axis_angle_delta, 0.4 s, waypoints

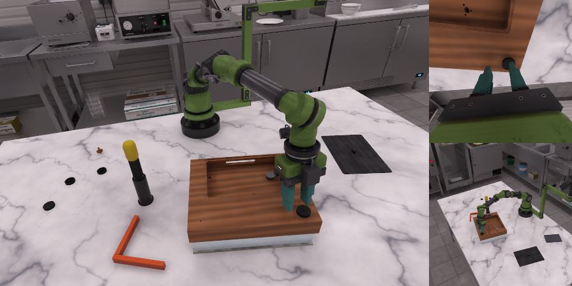R 596 122 140, 11 1 -99, -10 100 0, 37. Camera 941 -127 592, -80 16 -58, 23 97 -5

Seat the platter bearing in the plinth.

position: -3.2 -6.6 1.5; rotation: -0.01 -0.13 -0.99 15.0; gripper: 2.7
